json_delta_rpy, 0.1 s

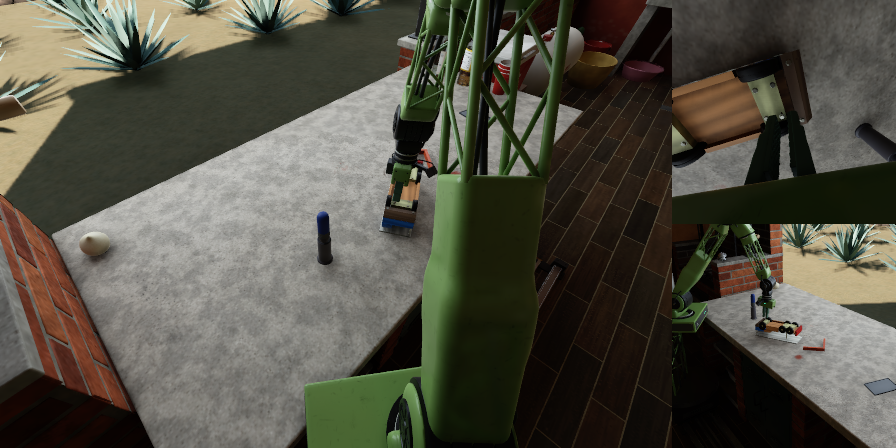R 651 -91 111, -11 6 -99, -90 41 12, 12. Base. Head -8 48. Camera 18 184 740, 66 -9 -74, -14 -99 0

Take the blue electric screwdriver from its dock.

{"arm": {"grip": 0.11}}
